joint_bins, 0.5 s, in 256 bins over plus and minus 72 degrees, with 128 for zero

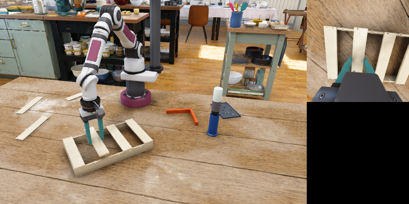R joints 3 44 92 -14 51 120, 446 -26 822, 0 0 -100, -69 72 0, 36. Camera 1113 360 1376, -86 -20 -47, -23 97 0

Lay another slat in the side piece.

128 131 128 129 125 129 90
